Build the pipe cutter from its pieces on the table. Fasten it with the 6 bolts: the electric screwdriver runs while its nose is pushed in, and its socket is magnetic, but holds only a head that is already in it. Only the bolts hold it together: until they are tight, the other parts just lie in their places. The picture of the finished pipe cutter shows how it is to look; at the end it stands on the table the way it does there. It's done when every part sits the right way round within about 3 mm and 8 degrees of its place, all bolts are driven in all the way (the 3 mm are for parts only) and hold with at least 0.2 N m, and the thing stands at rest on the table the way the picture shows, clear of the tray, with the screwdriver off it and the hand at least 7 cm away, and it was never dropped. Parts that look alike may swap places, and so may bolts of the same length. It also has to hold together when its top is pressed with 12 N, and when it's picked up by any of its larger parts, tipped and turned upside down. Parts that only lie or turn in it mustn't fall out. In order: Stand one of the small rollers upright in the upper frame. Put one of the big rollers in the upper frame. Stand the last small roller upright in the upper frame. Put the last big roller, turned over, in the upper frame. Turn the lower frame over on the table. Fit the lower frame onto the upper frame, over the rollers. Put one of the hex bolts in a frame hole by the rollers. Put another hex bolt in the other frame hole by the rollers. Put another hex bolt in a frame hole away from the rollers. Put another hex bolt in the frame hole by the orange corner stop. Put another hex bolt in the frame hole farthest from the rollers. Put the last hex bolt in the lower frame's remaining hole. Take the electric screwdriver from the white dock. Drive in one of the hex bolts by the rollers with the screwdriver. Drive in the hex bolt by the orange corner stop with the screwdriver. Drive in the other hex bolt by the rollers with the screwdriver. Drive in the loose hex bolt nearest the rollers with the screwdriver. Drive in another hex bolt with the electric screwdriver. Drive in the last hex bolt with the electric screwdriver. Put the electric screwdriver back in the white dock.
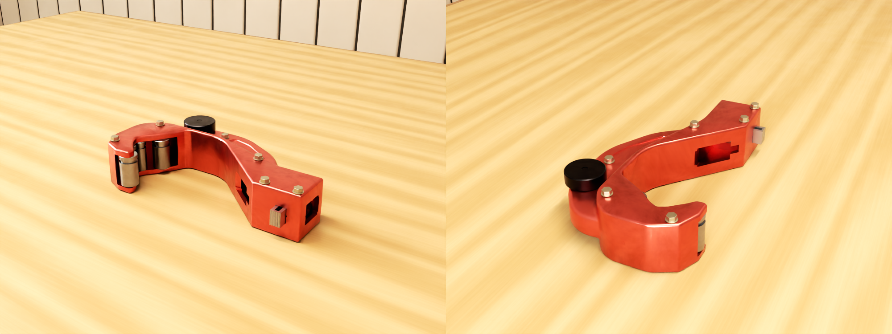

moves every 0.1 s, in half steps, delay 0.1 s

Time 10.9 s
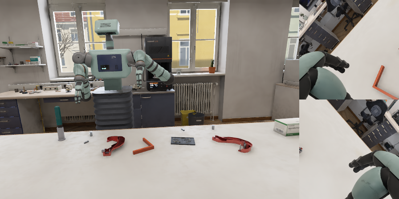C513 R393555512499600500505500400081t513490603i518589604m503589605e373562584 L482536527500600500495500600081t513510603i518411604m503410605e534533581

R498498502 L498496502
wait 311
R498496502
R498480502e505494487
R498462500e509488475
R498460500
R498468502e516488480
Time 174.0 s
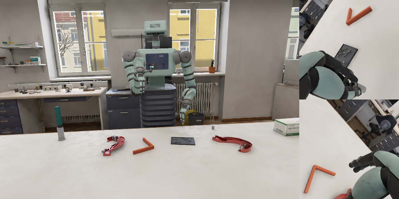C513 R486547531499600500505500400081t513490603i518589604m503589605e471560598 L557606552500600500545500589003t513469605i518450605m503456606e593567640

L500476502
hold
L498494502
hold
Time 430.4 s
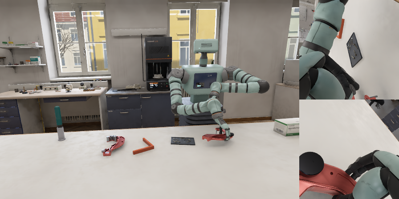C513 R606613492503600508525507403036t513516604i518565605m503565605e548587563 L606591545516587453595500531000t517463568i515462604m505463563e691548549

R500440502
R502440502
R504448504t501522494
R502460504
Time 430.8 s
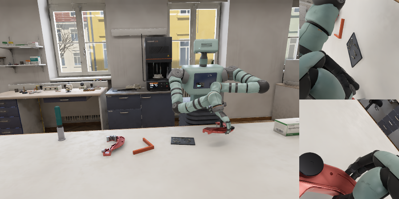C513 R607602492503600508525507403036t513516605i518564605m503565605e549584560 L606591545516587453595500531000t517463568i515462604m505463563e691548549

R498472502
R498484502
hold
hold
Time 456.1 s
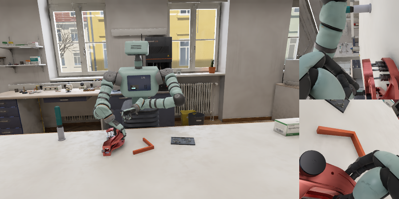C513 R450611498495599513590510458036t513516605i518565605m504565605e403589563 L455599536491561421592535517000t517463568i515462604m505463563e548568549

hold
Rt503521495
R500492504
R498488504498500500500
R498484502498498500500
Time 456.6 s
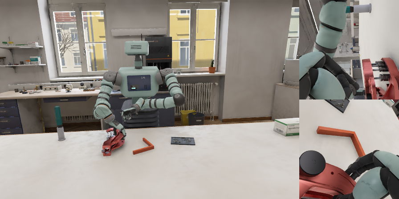C513 R450611498495599513590510458036t513516605i518565605m504565605e403589563 L455599536491561421592535517000t517463568i515462604m505463563e548568549

R500484502498498500500
R500488504
hold
Rt501522494
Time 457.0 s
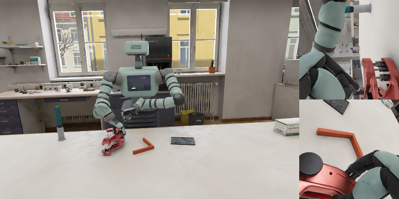C513 R450609499495599512590509458036t514516605i518564605m504565605e402589563 L455599536491561421592535517000t517463568i515462604m505463563e548568549

hold
hold
hold
Rm499494499
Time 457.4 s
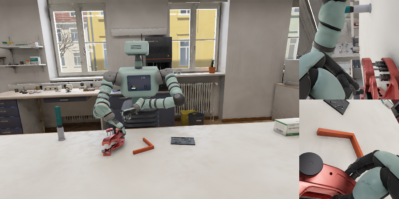C513 R449609499495599512590509458036t513516605i518564605m504565605e402589563 L455599536491561421592535517000t517463568i515462604m505463563e548568549

hold
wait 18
Rm501494499
hold
hold
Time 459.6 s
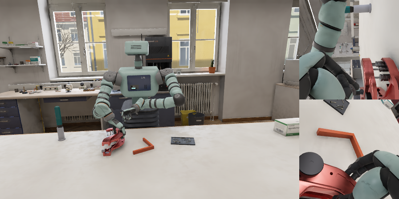C513 R450609499495599512590509458036t513516605i518564605m503565605e402589563 L455599536491561421592535517000t517463568i515462604m505463563e548568549

hold
hold
hold
hold
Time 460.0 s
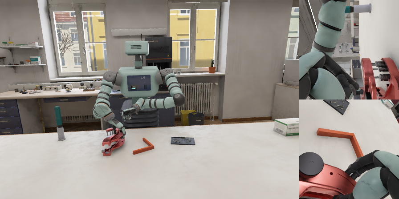C513 R450609499495599512590509458036t513516605i518564605m504565605e402589563 L455599536491561421592535517000t517463568i515462604m505463563e548568549

hold
hold
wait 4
R502496500
R502498500504498502500t503522495
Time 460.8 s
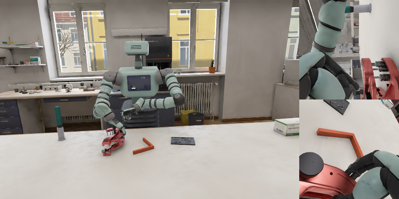C513 R450609499495599512590509458036t513516605i518564605m504565605e402589563 L455599536491561421592535517000t517463568i515462604m505463563e548568549

R502502500
R502504500
R502502500t502522494
R502500502
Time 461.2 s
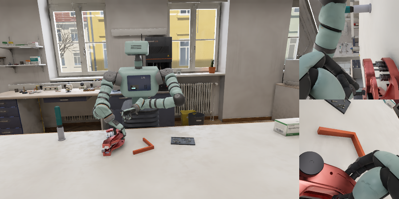C513 R450611498495599514591510459036t513516605i518564605m504565605e403588563 L455599536491561421592535517000t517463568i515462604m505463563e548568549

hold
Rm500493498
hold
hold
hold
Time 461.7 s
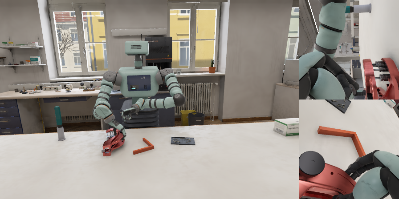C513 R450611498495599514591510459036t513516605i518564605m504565605e403589563 L455599536491561421592535517000t517463568i515462604m505463563e548568549

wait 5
Rt503522494
hold
hold
hold
hold
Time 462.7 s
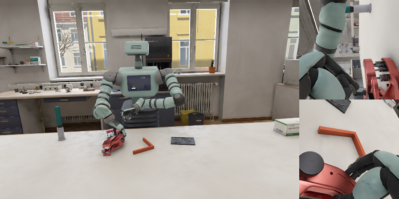C513 R450611498495599514591510459036t514516605i518564605m504565605e403589563 L455599536491561421592535517000t517463568i515462604m505463563e548568549

hold
Rm500494499
hold
hold
Rt502522494
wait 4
Rt501522494
hold
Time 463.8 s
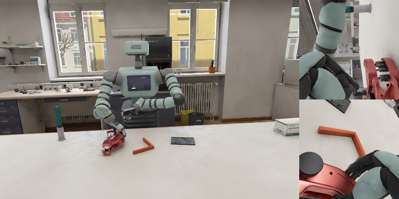C513 R450611498495599513591510459036t514516605i518564605m504565605e403589563 L455599536491561421592535517000t517463568i515462604m505463563e548568549

hold
hold
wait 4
R500494502
R500492502498502500500
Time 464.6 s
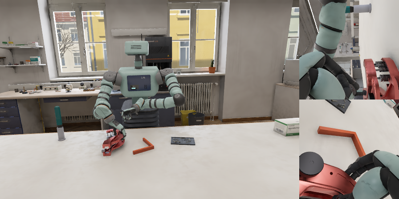C513 R450611498495599513591510459036t513516605i518564605m504565605e403589563 L455599536491561421592535517000t517463568i515462604m505463563e548568549

R500492500
R500494500500502502500
R500496502
R502496504
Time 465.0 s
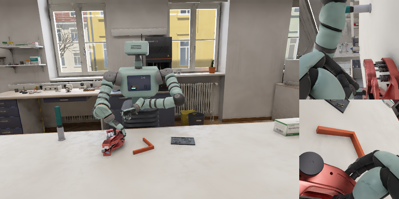C513 R450611498495599513590510458036t513516605i518564605m504565605e403589563 L455599536491561421592535517000t517463568i515462604m505463563e548568549

R502496504
R500496504
Rt502522494
R498496502
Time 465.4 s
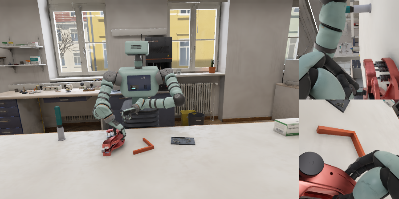C513 R450611498495599513590510458036t513516605i518564605m504565605e403589563 L455599536491561421592535517000t517463568i515462604m505463563e548568549

R498498502
R502498502
R504498503
R502496504
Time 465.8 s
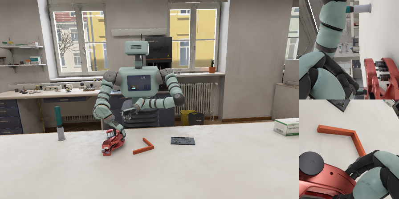C513 R450612498495599513590510458036t513516605i518564605m504565605e403589563 L455599536491561421592535517000t517463568i515462604m505463563e548568549

Rt503522494
hold
hold
hold
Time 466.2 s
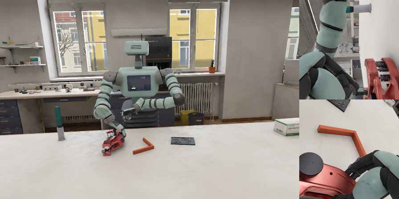C513 R450612498495599513590510458036t513516605i518564605m504565605e403589563 L455599536491561421592535517000t517463568i515462604m505463563e548568549

hold
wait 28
R500498504
R498502504
R498506502
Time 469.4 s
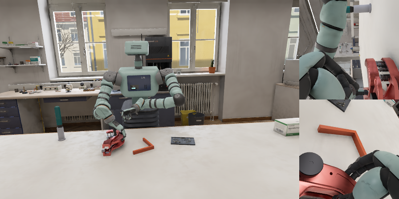C513 R450613498495599513590510458036t513516605i518564605m504565605e403589564 L455599536491561421592535517000t517463568i515462604m505463563e548568549

R500508502
R502508502498500500500
R502506502
R502502502500500500500
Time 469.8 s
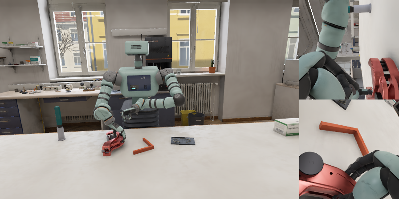C513 R450615498495599512590510458036t513516605i518564605m504565605e403590565 L455599536491561421592535517000t517463568i515462604m505463563e548568549

hold
hold
hold
R500496504
R500496502
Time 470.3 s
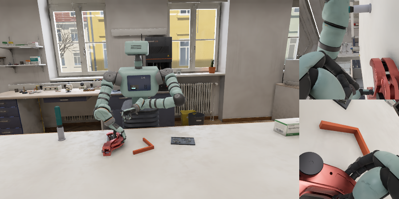C513 R450616498495599512590510458036t513516605i518564605m504565605e403590565 L455599536491561421592535517000t517463568i515462604m505463563e548568549

R500496500
R500494500
R500496500t501520494i500485497m500492498 Li499497501
R502498502 Li499495502
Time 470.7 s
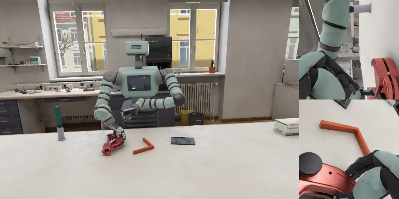C513 R449616498495599512590510458030t514520604i518562605m504563605e403590565 L455599536491561421592535517000t517463568i515463603m505463563e548568549

hold
Li500497501
hold
hold
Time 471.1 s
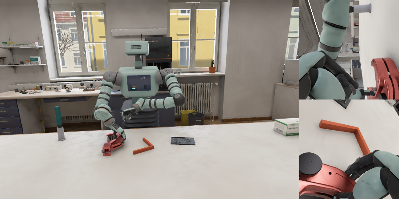C513 R450617498495599512590510458030t514520604i518562605m504562605e404590565 L455599536491561421592535517000t517463568i515459605m505463563e548568549

hold
hold
hold
Rm500494499
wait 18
Ri499485496
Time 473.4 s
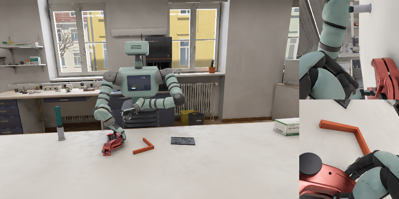C513 R450617498495599512590510458030t514520604i518562605m504562605e404590565 L455599536491561421592535517000t517463568i515459605m505463563e548568549

Rt502521494
R500494504502498500500
hold
R498494502502498498500
hold
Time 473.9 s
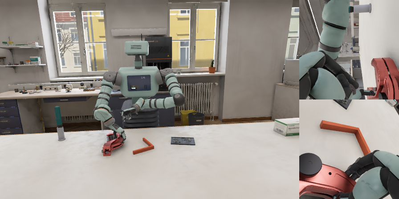C513 R450616498496599513591510459030t514520604i517562605m504562605e403590565 L455599536491561421592535517000t517463568i515459605m505463563e548568549

R500492504m500493498
hold
R498494504
hold
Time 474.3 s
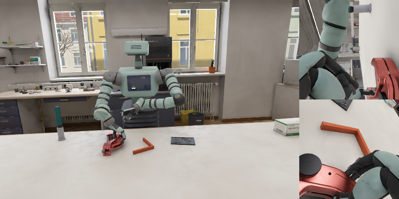C513 R449616498496599514591509459030t514520604i517562605m503562605e403590565 L455599536491561421592535517000t517463568i515459605m505463563e548568549

hold
R500496502
hold
R502496502
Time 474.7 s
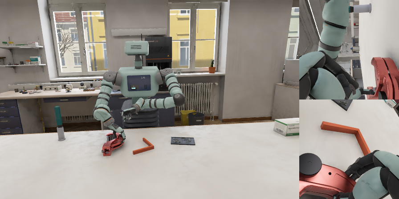C513 R449616499496599514591509459030t514520604i517562605m503562605e403590565 L455599536491561421592535517000t517463568i515459605m505463563e548568549

hold
hold
R502494502
hold
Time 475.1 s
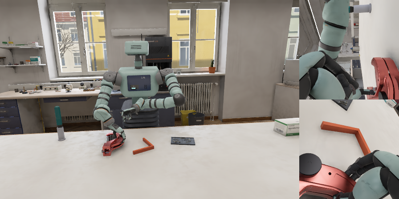C513 R449616499496599514591509459030t514520604i517561605m503562605e403590565 L455599536491561421592535517000t517463568i515459605m505463563e548568549

hold
hold
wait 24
R502496502
R504496502
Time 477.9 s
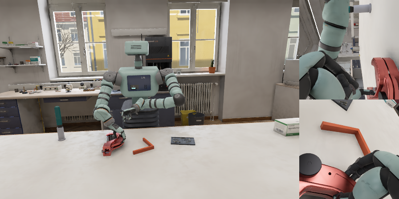C513 R449616499496599514591509459030t514520604i517561605m503562605e403590565 L455599536491561421592535517000t517463568i515459605m505463563e548568549

hold
hold
hold
R500494504
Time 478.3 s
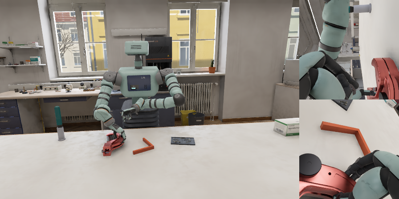C513 R450616498496599514591509459030t514520604i517561605m503562605e403590565 L455599536491561421592535517000t517463568i515459605m505463563e548568549

R498494504
hold
R498494500
hold
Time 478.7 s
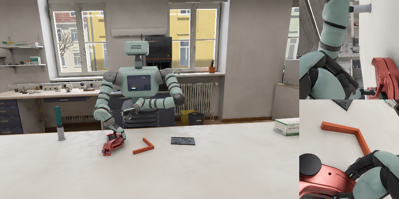C513 R450616499496599514591509460030t514520604i517561605m503562605e403590565 L455599536491561421592535517000t517463568i515459605m505463563e548568549

hold
R502494502
hold
R502496504
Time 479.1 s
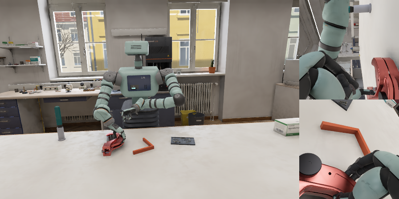C513 R449616498496599514591509459030t514520604i517561605m503562605e403590565 L455599536491561421592535517000t517463568i515459605m505463563e548568549

hold
R502494502
hold
hold
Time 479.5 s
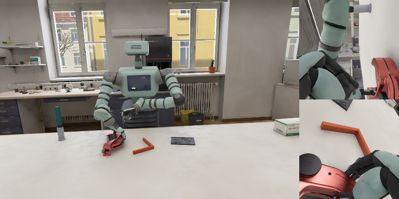C513 R450616498496599514591509459030t514520604i517561605m503562605e403590565 L455599536491561421592535517000t517463568i515459605m505463563e548568549

hold
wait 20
R500496502502500502500
R502496502
hold
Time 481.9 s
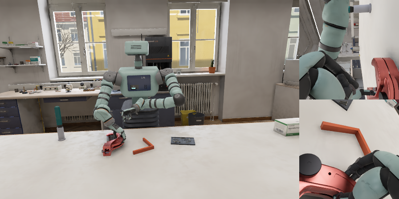C513 R450617498496599515591510460030t514520604i517561605m503562605e403590564 L455599536491561421592535517000t517463568i515459605m505463563e548568549

hold
R500494504
R501494506
R499494506
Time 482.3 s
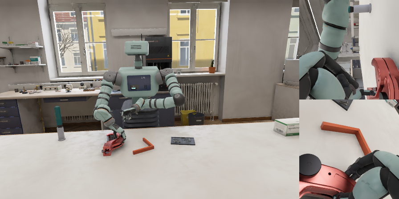C513 R450616499496599515591510460030t514520604i517561605m503562605e403590564 L455599536491561421592535517000t517463568i515459605m505463563e548568549

R496494502
R498494500
hold
R502494502
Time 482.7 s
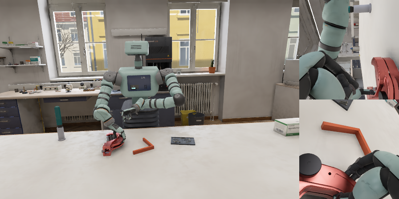C513 R449616499496599515591510460030t514520604i517561605m503562605e403590565 L455599536491561421592535517000t517463568i515459605m505463563e548568549

hold
hold
hold
hold
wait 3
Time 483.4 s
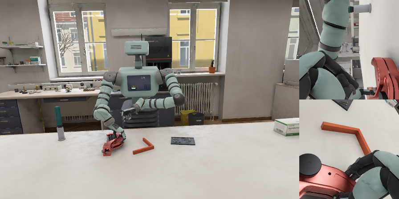C513 R449616499496599515591510460030t514520604i517561605m504562605e403590565 L455599536491561421592535517000t517463568i515459605m505463563e548568549

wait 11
Rm501494499
hold
hold
Ri499486497m500494498
hold
hold
hold
hold
hold
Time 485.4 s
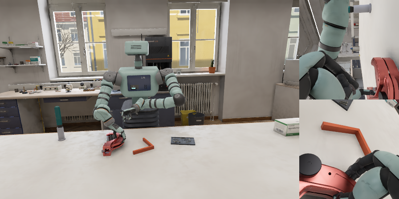C513 R449616499496599515591510460030t514520604i517562605m504562605e403590565 L455599536491561421592535517000t517463568i515459605m505463563e548568549

R502496502
hold
R504496502
hold
R502494504
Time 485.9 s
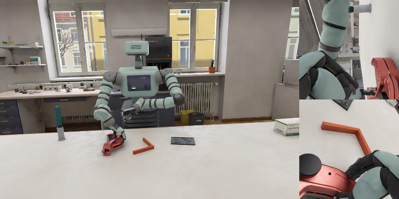C513 R450617499496599515591510460030t514520604i517562605m504562605e403590564 L455599536491561421592535517000t517463568i515459605m505463563e548568549

R500494504500502500500
R500494504
R498494504500500500500
hold
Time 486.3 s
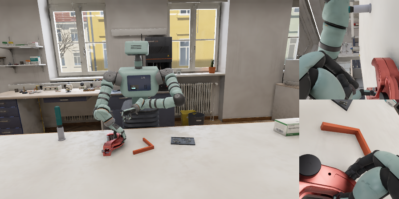C513 R450616499496599515591509459030t513520604i517562605m504562605e403590565 L455599536491561421592535517000t517463568i515459605m505463563e548568549

R498496502
R500496500
hold
R504496502
